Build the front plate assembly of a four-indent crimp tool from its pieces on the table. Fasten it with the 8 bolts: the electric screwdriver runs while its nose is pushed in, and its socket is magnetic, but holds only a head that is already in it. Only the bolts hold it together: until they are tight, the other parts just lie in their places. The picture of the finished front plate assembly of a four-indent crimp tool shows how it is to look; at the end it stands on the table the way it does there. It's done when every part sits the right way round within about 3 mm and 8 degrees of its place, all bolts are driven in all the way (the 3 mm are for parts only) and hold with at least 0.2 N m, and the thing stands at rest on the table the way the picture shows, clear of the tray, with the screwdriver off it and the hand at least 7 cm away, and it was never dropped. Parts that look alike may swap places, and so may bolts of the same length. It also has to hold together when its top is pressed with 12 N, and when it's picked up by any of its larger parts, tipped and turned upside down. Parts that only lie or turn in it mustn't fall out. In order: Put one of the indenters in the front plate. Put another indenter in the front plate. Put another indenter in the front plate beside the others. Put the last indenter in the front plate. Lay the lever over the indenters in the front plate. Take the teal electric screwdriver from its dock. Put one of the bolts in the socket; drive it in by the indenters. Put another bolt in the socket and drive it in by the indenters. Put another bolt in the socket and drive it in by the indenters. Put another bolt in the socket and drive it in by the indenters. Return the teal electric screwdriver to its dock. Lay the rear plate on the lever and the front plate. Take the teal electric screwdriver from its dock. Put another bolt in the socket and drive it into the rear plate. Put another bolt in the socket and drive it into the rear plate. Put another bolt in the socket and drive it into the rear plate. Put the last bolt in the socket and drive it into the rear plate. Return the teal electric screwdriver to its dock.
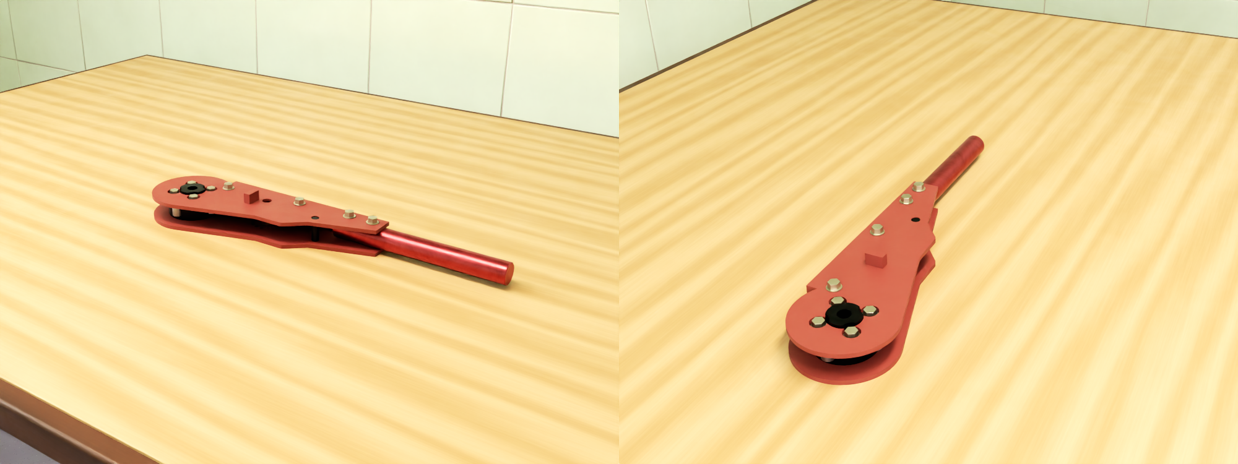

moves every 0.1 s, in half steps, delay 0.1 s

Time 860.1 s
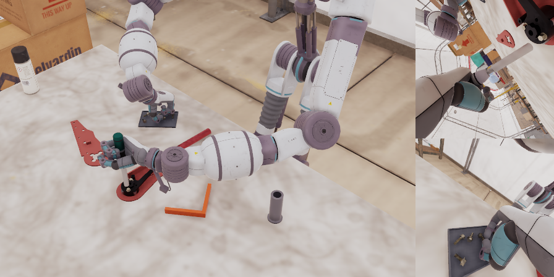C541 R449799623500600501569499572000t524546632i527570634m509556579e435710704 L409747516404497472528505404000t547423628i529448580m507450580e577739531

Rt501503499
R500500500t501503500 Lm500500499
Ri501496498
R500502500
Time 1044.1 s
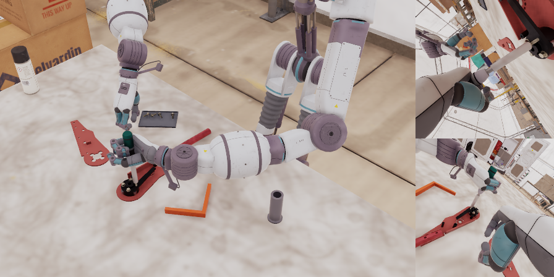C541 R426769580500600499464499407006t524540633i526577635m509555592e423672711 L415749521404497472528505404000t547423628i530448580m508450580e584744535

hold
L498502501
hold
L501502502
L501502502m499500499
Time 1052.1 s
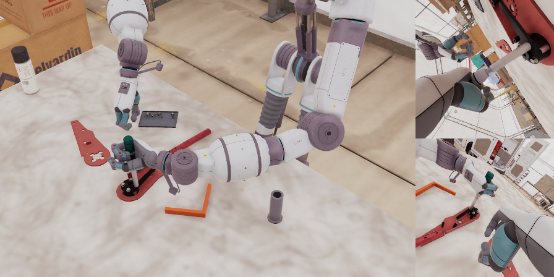C541 R426769580500600499464499407006t524540633i526577635m509555592e423672711 L415754521404497472528506404000t547423628i530448579m508450580e582746539

L500508500i502493494
hold
hold
hold
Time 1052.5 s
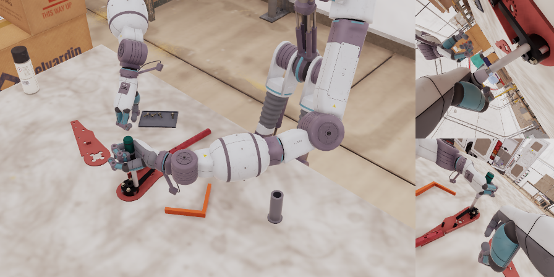C541 R426769580500600499464499407006t524540633i526577635m509555592e423672711 L415755521404497472528505404000t547423628i530448580m508450580e582746538

Lm499500499
hold
hold
hold
hold
hold
Lm501500500
Li501493494
hold
hold
Lm500499499
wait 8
Lm499500499
hold
Li500493493
hold
hold
hold
hold
Li502493494m501500499
hold
hold
L502508499
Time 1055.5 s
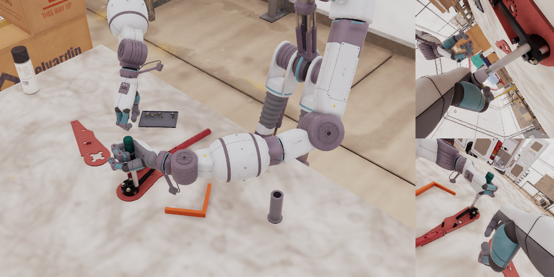C541 R426769580500600499464499407006t524540633i526577635m509555592e423672711 L415755521404497472528505404000t547423628i530448580m508450580e582746538

hold
hold
hold
hold
Lm500500498
hold
hold
hold
hold
Lm500500499
Li501493493
hold
hold
hold
Lm499500500
hold
hold
Lm500499499
hold
hold
hold
hold
hold
Lm501500499
hold
hold
hold
hold
hold
hold
Li501493494
hold
hold
hold
Lm499500500
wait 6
Lm501499499
hold
hold
hold
Lm500500499
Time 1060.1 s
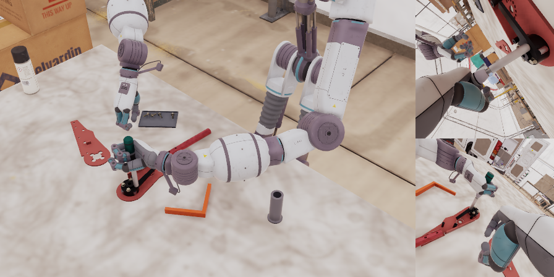C541 R426769580500600499464499407006t524540633i526577635m509555592e423672711 L415755521404497472528505404000t547423628i530448580m508450580e582746538

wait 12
Lm499500499
Li502493493
hold
hold
hold
Li501493493
Lm501500499
hold
hold
hold
hold
hold
hold
hold
hold
hold
Li500493493
hold
hold
hold
Lm499500499
hold
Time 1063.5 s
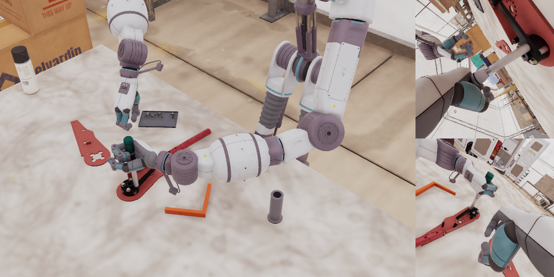C541 R426769580500600499464499407006t524540633i526577635m509555592e423672711 L415755521404497472528506404000t547423628i529448580m508450580e582746538

Li502493494
hold
hold
hold
Lm501499499
hold
hold
hold
hold
hold
hold
hold
Li501493493
hold
hold
hold
hold
hold
hold
hold
Lm499500500
hold
hold
Lm500500499
hold
hold
hold
Lm501500499
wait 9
Li500493494m499499499
hold
hold
hold
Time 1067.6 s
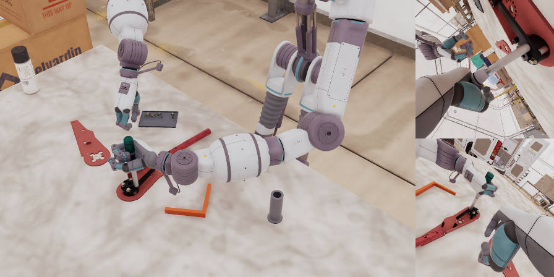C541 R426769580500600499464499407006t524540633i526577635m509555592e423672711 L415755521404498472528506404000t547423628i530448580m507450580e582746538

Li501493493
hold
Li502493493m501500499
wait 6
L500506500
L500500500
L502494499
L502484499
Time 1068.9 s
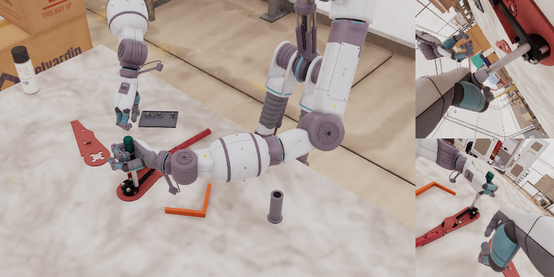C541 R426769580500600499464499407006t524540633i526577635m509555592e423672711 L415754521404497472528505404000t547423628i530448580m508450580e582746538

L503474501
L500452500
L502438499
L512434498498504501500m499500499
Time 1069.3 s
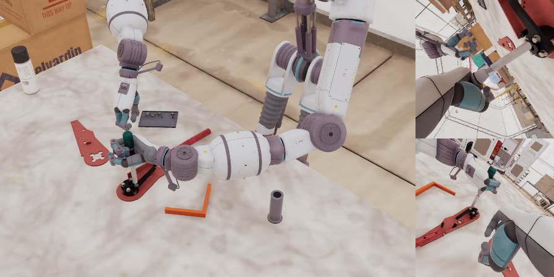C541 R426768580500600499464499407006t524540633i526577635m509555592e423671711 L415746521404496472528505404000t547423628i530448580m508450580e584744534

L530438495500506500500
L559452486500510500500
L587468480502514499500
L600480475500516500500
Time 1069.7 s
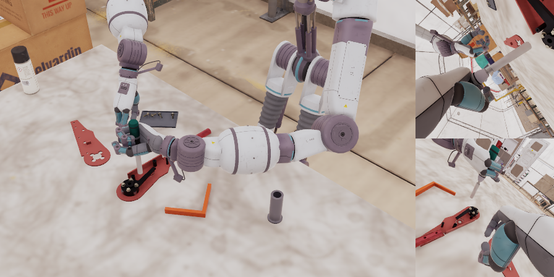C541 R426769580500600499464499407006t524540633i526577635m509555592e423672711 L423736519403495476524505403000t547423628i530448580m507450580e590740528

L601482474500518500500
L600484477500518500500
L602486481501518497500
L601486483501518497500m501500500
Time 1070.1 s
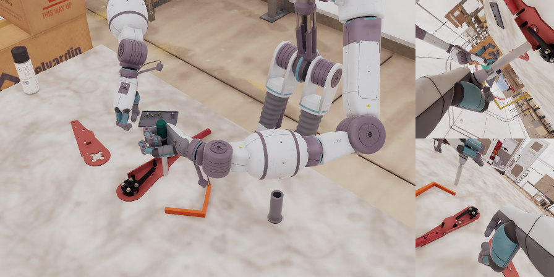C541 R426769580500600499464499407006t524540633i526577635m509555592e423672711 L447732515401496489511505401000t547423628i530448580m507450580e612736521

L601482479500518500500
L603486478500518500500
L602486476500518500500i500493494m500499499
L602486476500518500500
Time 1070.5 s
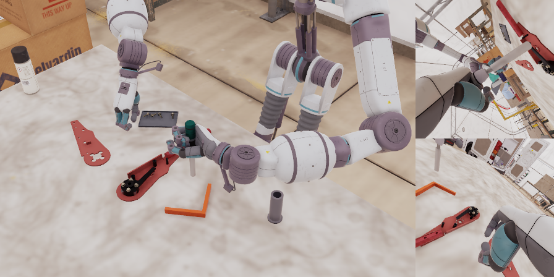C541 R426769580500600499464499407006t524540633i526577635m509555592e423672711 L468729511400496500500505400000t547423628i530448580m508450580e627732518

L601486474500518500500
L602486476502518499500
L601486479502518499500
L603484478500518500500
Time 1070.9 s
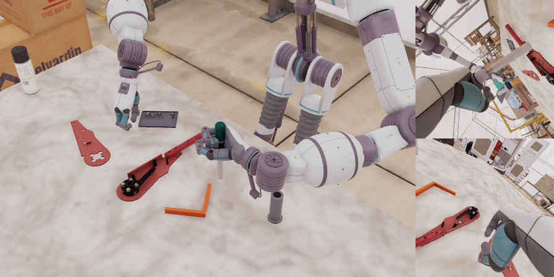C541 R426769580500600499464499407006t524540633i526577635m509555592e423672711 L488726507401496512488505401000t547423628i529448580m508450580e642725516

L602484476500518500500i501493493
L601484474500518500500
L601484474502518499500
L600484475502518499500
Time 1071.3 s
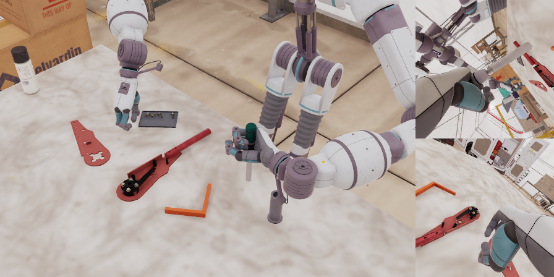C541 R426769580500600499464499407006t524540633i526577635m509555592e423672711 L509723503403496523477505403000t547423628i530448580m508450580e654717515

L594486477500518500500m499500499
L574504481499514498500
L550524485499510498500
L523534493
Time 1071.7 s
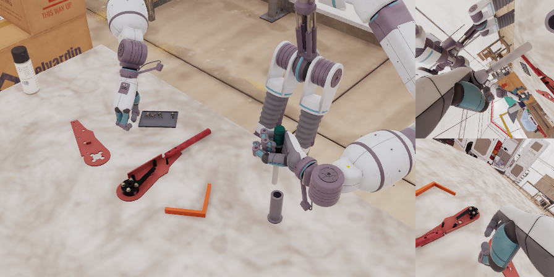C541 R426769580500600499464499407006t524540633i526577635m509555592e423672711 L525723500405497532468506405000t547423628i530448580m507450580e661711515

L506530498i502493493
L498518501
Lm501500499
hold
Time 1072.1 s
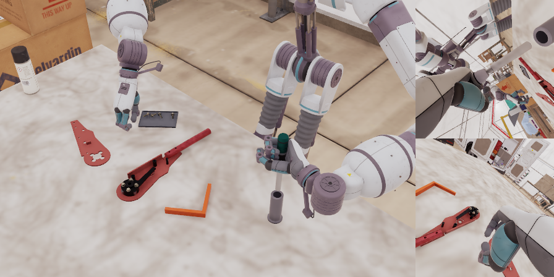C541 R426769580500600499464499407006t524540633i526577635m509555592e423672711 L526727500406496533467506406000t547423628i530448580m507450580e660713515

hold
hold
hold
Li500493494
hold
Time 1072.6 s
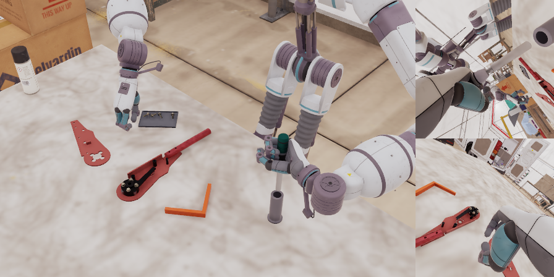C541 R426769580500600499464499407006t524540633i526577635m509555592e423672711 L526727500406497533467506406000t547423628i530448580m508450580e660713515

hold
hold
hold
hold
Lm499499499
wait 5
Lm501500499
hold
hold
Li502493493
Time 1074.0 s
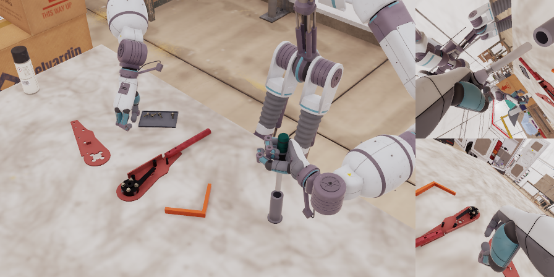C541 R426769580500600499464499407006t524540633i526577635m509555592e423672711 L526727500406497533467506406000t547423628i530448580m508450580e660713515

hold
hold
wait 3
Li500493494
Lm499499499
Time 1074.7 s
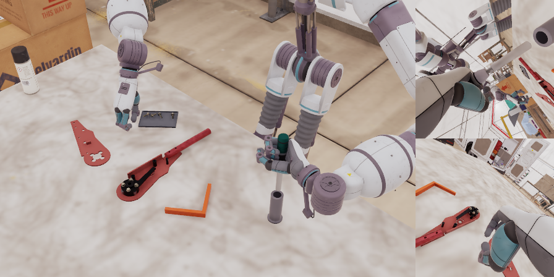C541 R426769580500600499464499407006t524540633i526577635m509555592e423672711 L526727500406497533467506406000t548423628i531448580m508450580e660713515

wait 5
Li501493493
Lm501499499
hold
hold
hold
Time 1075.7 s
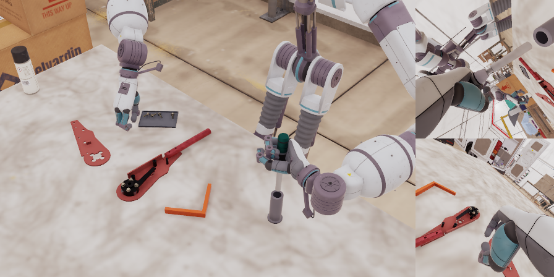C541 R426769580500600499464499407006t524540633i526577635m509555592e423672711 L526727500406497533467506406000t547423628i530448580m507450580e660713515

Lm500500499
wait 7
Lm499500499
hold
hold
hold
hold
hold
hold
Lm501499499
hold
hold
hold
Li502493494
hold
hold
hold
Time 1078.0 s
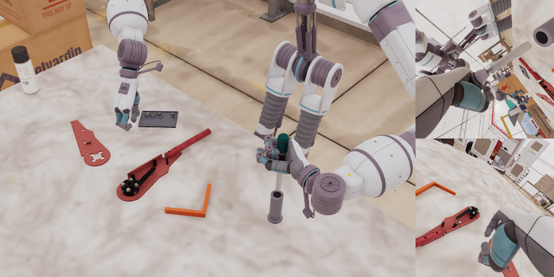C541 R426769580500600499464499407006t524540633i526577635m509555592e423672711 L526727500406497533467506406000t548423628i531448580m508450580e660713515

hold
Li500493493
hold
Lm499500499
hold
hold
hold
hold
hold
hold
hold
Lm501499499
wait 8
Lm499500499
Li501493494
hold
hold
hold
hold
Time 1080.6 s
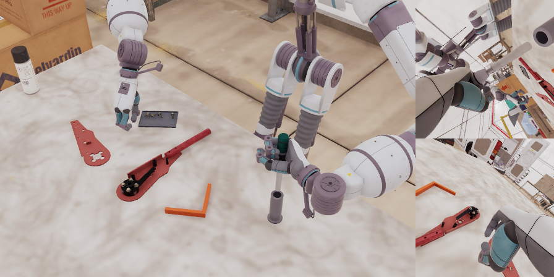C541 R426769580500600499464499407006t524540633i526577635m509555592e423672711 L526727500406497533467506406000t547423628i530448580m508450580e660713515

hold
Lm501499499
hold
hold
hold
hold
hold
hold
hold
hold
Lm499500499
hold
Li501493493
hold
hold
hold
hold
Lm501499499
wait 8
Lm499500499
hold
hold
hold
hold
hold
hold
L500506500
L500514500m501499500
L500520500
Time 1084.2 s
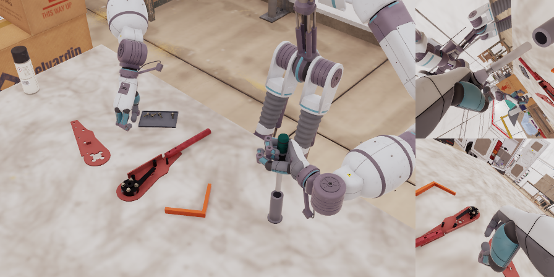C541 R426769580500600499464499407006t524540633i526577635m509555592e423672711 L526729500406497533467505406000t547423628i530448580m507450580e660714515

L501522502497498499500
L501524502m500500499
L499524503499500498500
L500526500
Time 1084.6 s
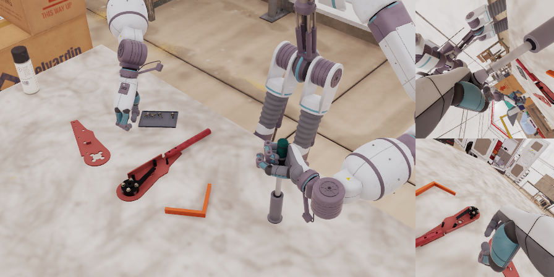C541 R426769580500600499464499407006t524540633i526577635m509555592e423672711 L526734500405497532467505406000t547423628i530448580m508450580e659715516

L499528498
L499538498
L498552501
L499562503
